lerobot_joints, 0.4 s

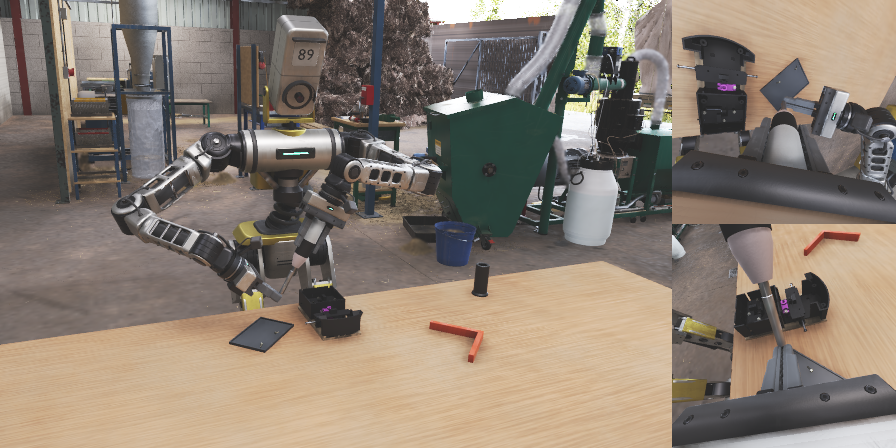R joints 42 54 -55 97 -71 61 -69, 428 -146 88, 0 77 -64, 100 0 -1, 2. L joints 81 18 -75 95 -91 75 -108, 430 -68 212, 0 -47 -88, -3 -88 47, 36. Torso joints 389. Base. Camera 1658 -474 643, -89 35 -28, 36 93 3
{"right_j1.pos": 41.6, "right_j2.pos": 54.2, "right_j3.pos": -55.0, "right_j4.pos": 96.5, "right_j5.pos": -70.8, "right_j6.pos": 61.5, "right_j7.pos": -68.7, "right_grip.pos": 1, "left_j1.pos": 80.5, "left_j2.pos": 18.1, "left_j3.pos": -75.5, "left_j4.pos": 94.7, "left_j5.pos": -90.9, "left_j6.pos": 75.0, "left_j7.pos": -107.6, "left_grip.pos": 33, "t1.pos": 388.7, "forward.pos": 0.0, "left.pos": 0.0, "turn_left.pos": 0.0}

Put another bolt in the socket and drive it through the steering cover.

{"right_j1.pos": 41.6, "right_j2.pos": 54.2, "right_j3.pos": -55.0, "right_j4.pos": 96.6, "right_j5.pos": -70.7, "right_j6.pos": 61.5, "right_j7.pos": -68.8, "right_grip.pos": 0, "left_j1.pos": 80.4, "left_j2.pos": 18.2, "left_j3.pos": -75.3, "left_j4.pos": 94.9, "left_j5.pos": -91.1, "left_j6.pos": 75.0, "left_j7.pos": -89.5, "left_grip.pos": 24, "t1.pos": 388.9, "forward.pos": 0.0, "left.pos": 0.0, "turn_left.pos": 0.0}
